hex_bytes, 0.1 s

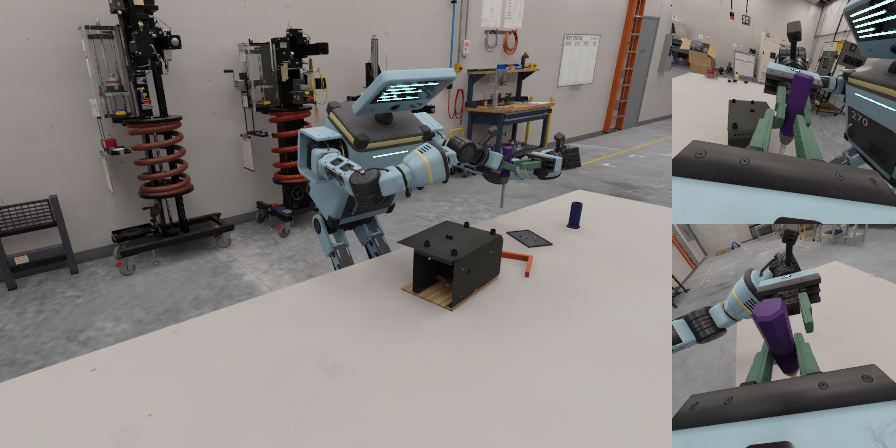R 551 315 1329, 86 38 35, 38 0 -92, 29. L 584 308 1324, -94 -1 -33, -33 0 94, 28. Base. Camera 624, -1 35 94, 100 4 0

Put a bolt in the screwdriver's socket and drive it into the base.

800800800800800800FFF800800800800800800BE28017E3800
